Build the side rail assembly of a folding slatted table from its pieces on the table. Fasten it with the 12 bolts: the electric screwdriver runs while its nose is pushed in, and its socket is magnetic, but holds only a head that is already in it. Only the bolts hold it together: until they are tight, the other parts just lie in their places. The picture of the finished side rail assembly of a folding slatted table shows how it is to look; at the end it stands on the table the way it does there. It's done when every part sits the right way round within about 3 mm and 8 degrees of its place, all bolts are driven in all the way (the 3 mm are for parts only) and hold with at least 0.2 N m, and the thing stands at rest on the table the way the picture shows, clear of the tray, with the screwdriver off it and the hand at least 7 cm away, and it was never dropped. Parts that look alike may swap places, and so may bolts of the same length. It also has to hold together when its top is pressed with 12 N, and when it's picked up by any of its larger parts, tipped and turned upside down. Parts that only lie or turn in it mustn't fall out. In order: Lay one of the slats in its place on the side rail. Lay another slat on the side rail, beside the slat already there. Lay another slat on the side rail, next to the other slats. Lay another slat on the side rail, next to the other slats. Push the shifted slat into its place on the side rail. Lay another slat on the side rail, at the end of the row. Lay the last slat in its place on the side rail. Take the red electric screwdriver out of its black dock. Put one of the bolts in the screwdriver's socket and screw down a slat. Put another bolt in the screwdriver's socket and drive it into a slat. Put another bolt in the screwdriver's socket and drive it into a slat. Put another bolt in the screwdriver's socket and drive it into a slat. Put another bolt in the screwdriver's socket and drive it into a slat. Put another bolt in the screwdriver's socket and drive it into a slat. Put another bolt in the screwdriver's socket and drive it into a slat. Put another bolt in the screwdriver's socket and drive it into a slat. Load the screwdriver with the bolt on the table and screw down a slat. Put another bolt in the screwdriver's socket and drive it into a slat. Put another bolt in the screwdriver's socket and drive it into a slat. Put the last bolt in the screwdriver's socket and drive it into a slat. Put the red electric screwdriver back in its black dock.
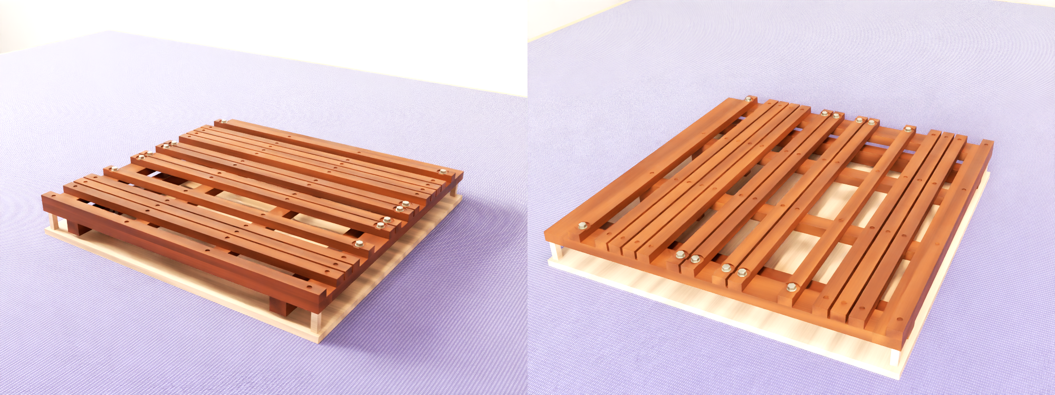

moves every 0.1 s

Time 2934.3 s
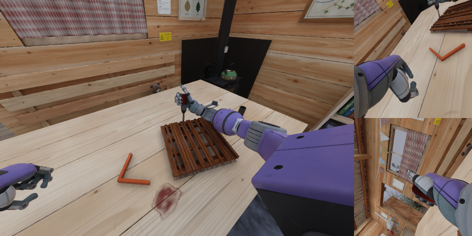C538 R498571379416466458461484591000t568594579i521543582m505539576r489536570e570569313 L405590281500600499492499400004t518467606i518439608m506456574r490460566e389538184 E464539

hold
R501506501
hold
R500505500
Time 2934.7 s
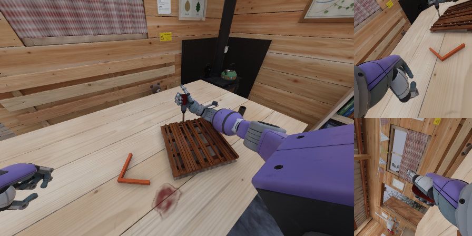C538 R498571380416466458461484591000t568594579i521543582m505539576r489536570e570569313 L405590281500600499492499400004t518467606i518439608m506456574r490460566e389538184 E464539

hold
hold
hold
R500506501
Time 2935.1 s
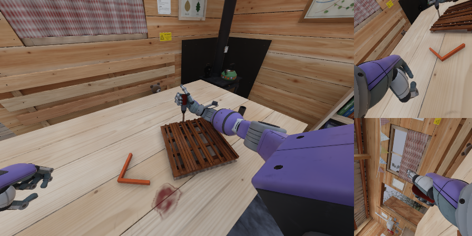C538 R498571379416466458461484591000t568594579i521543582m505539576r489536570e570569313 L405590281500600499492499400004t518467606i518439608m506456574r490460566e389538184 E464539

hold
hold
Ri500499493
R501505500499501500500m500502492r500502493
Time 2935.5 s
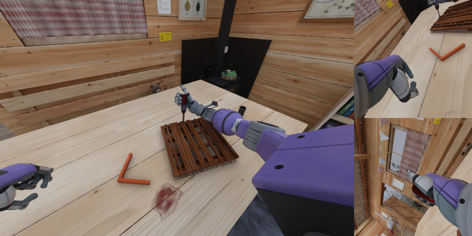C538 R498572380416466457461484591000t568594578i521543582m505539576r489536570e569569313 L405590281500600499492499400004t518467606i518439608m506456574r490460566e389538184 E464539

hold
hold
hold
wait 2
Re494508496
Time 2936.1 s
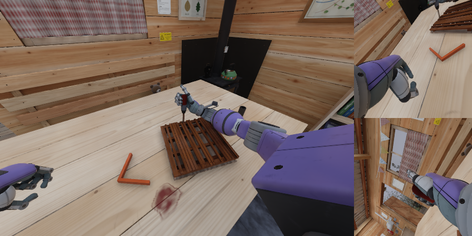C538 R498571379416466458461483591000t568594579i521543582m505539576r489536569e570569313 L405590281500600499492499400004t518467606i518439608m506456574r490460566e389538184 E464539

hold
hold
hold
hold
R501503500499499500500
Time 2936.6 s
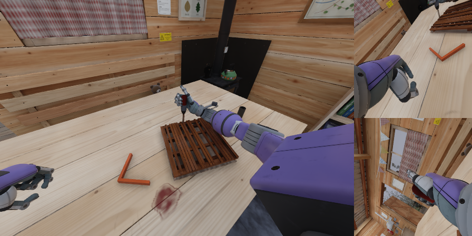C539 R499575383416466458461483591000t568594579i521543582m505539576r489536569e570574315 L406593284500600499491499400004t518467606i518439608m506456574r490460566e389541187 E464539

R502500500499497500500
R502500499498495500500
R501501499499495500500
R501501499
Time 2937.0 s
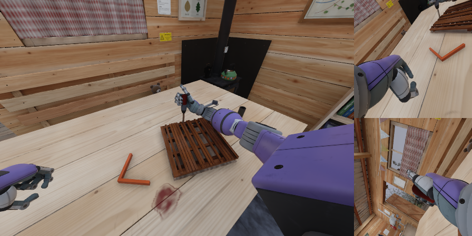C539 R499574382418466454457484589000t568594579i521543582m505539576r489536569e568573316 L406593284500600499491499400004t518467606i518439608m506456574r490460566e389540187 E464539

R500501500499501500500
R500500501499503500500
R500499501
R500497501
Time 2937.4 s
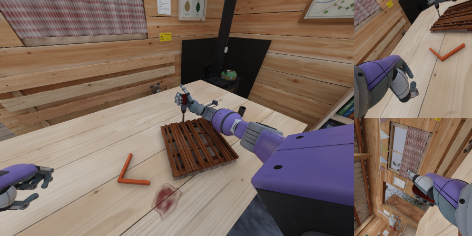C539 R499574382418465455458484589000t568594579i521543582m505538576r488536569e569573316 L406593284500600499491499400004t518467606i518439608m506456574r490460566e389540187 E464539

R500496500
hold
hold
hold
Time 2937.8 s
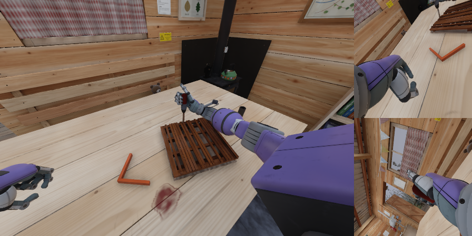C539 R499573382418465455458484589000t567594579i521543582m504538576r488536569e569573316 L406593284500600499491499400004t518467606i518439608m506456574r490460566e389540187 E464539

R500499500
hold
hold
hold
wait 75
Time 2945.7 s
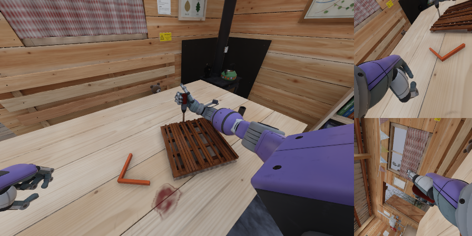C539 R499572382418465455458484589000t567594579i521543582m504538576r488536569e570572316 L406593284500600499491499400004t518467606i518439608m506456574r490460566e389540187 E464539

R500497500 L499501497500497500500
R500490499 L495502491500489500500
R499480497501500500500 L489503484500480501500t500499500
R498471493503500499500 L485504479500472501500
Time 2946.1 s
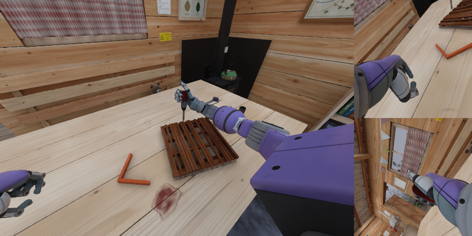C539 R499567381418465455458484589000t567595579i521543582m504538576r488536569e572571315 L403594279499600499511499401004t518467606i518439608m506456574r490460566e390540183 E464539

R495472484507501498500 L483505475500467501500
R491488468513502497500 L481506474499464501500
R487505455518502496500 L480506474499465501500i500501499
R485512449521501496500 L480506474500464501500
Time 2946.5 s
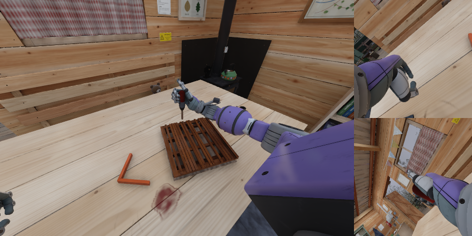C539 R494564367415478451459468586000t567595579i521543582m504538576r488536569e582569311 L395597269498600498558500419003t518466606i518439608m506456574r490460566e391541176 E464539

R485512450521500496500 L481506474500465501500
R486513450521498497500 L481506474499465502500i500501500
R487513451521497497500 L481505475499465502500
R487513449521497497500 L482506475499464501500t500498499i501503499m500500499r500500499
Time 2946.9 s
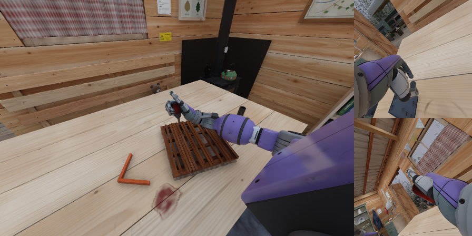C539 R488571345416498446456446572000t567595579i521543582m504538576r488536569e588572305 L386599258497600498591502459003t518466606i518440608m506456574r490460566e392542174 E464539

R486511449521496497500 L482507474500464501500t500495497i501505497m500500497r500500497e498502506
R485510449520495497500 L483507473499465502500t499500500i500501500m500500501r500501500
R483511449520494497500 L482506473499465502500t500501501r500500501
R482511449520493498500 L482506474499465502500m500500502r500500502
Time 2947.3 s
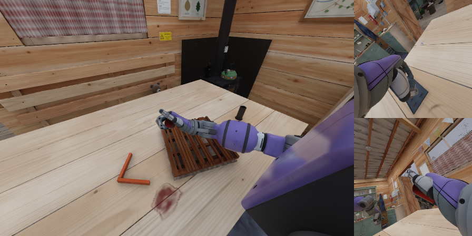C539 R480577321420517443449430550000t567595579i521543582m504538576r488536569e590574299 L377602245496600497600504509001t517465606i518441608m506457574r490460566e390544174 E464539

R482513450519492498500 L482506475500465502500t500501501
R483513450519491497500 L481505475500465502500
R484512449519490497500 L481506474500465502500
R484512449518489498500 L482508475500466502500e500501505
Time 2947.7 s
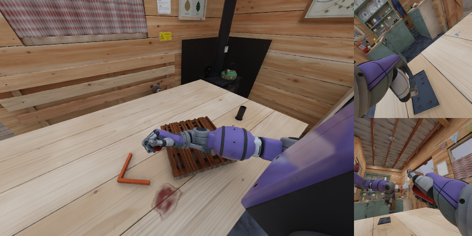C539 R473583300428535440443421523000t567595579i521543582m504538576r488536569e589576299 L369605234495600496583506556001t517465607i518441608m506457574r490460566e389546176 E464539

R483512448517489498500 L484514477500469502500
R483513449517488498500 L488524484500478501500
R483513450517487498500 L494532491500488501500
R484511451516486498500 L499529497
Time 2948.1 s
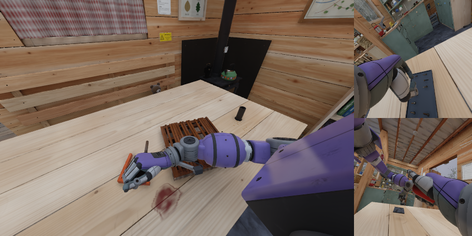C539 R468588280440550438440420493000t567595579i521543582m504538576r488536569e584577304 L367614230495600495563507577001t517465607i518441608m506457574r490460566e392548180 E464539

R484511450515486498500 L501521499
R484512450514485497500 L501511500
R483513451514485497500
R483513450513484498500
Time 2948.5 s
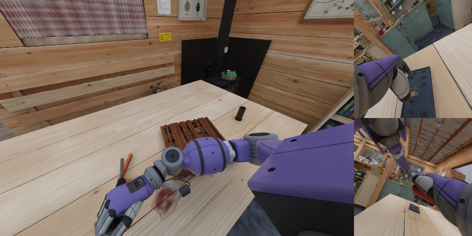C539 R462594259454564438443426465000t567595579i521542582m504538576r488536569e570579311 L367618230495600495563508577001t517465607i518441608m506457574r490460566e392550181 E464539

R483513449512483498500
R482512449512483497500
R482511449511482497500
R483512450510482498500
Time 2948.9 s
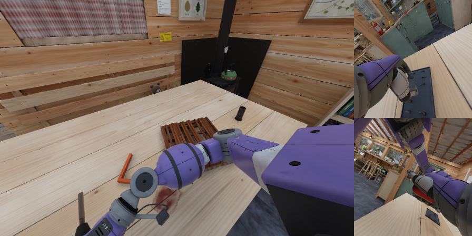C539 R456599239470573439451433444000t567595579i521542582m504538576r488536569e546580316 L367618230495600495564508577001t517465607i518441608m506457574r490460566e392550181 E464539

R484512451509482498500
R485511457508484498500
R487509465506487498500
R490507474504490498500
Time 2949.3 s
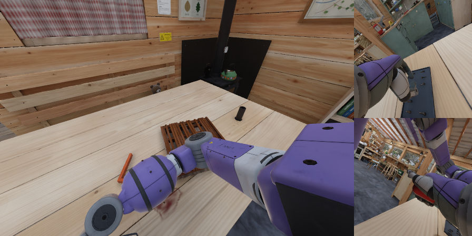C539 R450604220487580441466441427000t567595579i521542581m504538576r488536569e522580311 L367618230495600495564508577001t517465607i518441608m506457574r490460566e392550181 E464539

R494504485503494499500
R498502494
hold
hold
R500499500501500501500
